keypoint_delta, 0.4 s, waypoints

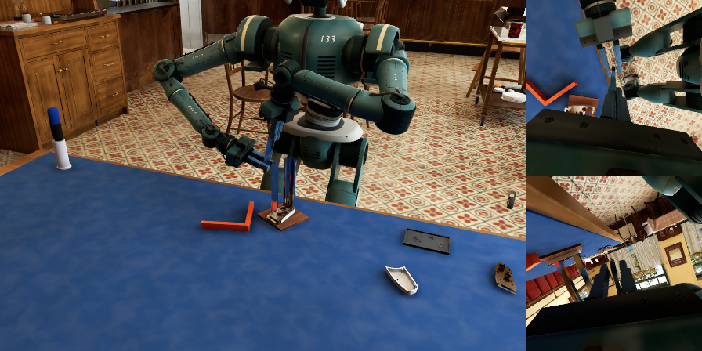R 20 586 1264, 88 30 -37, 44 -17 88, 20. L 41 476 1230, -13 96 26, 78 -7 62, 0. Base. Camera 670, 1 44 90, 100 -1 0

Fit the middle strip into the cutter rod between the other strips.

R482494509496500494501499502 L500500500500499500500499500 B500500500
